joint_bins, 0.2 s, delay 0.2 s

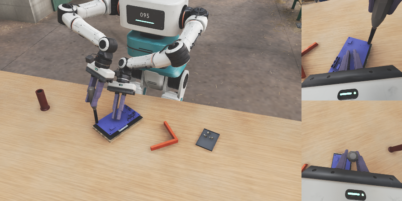R joints 98 14 -101 88 -110 84 -84, 573 -59 173, 44 -16 -88, -34 -94 0, 30. L joints 85 5 -118 102 -143 86 -57, 504 16 53, 70 13 -70, 18 -98 0, 14. Torso joints 339. Base. Camera 1254 525 893, -71 -31 -64, -41 91 1

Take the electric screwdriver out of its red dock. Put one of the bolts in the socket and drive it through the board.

128 128 128 128 128 128 128 1 128 128 128 128 128 128 128 27 128 128 128 128
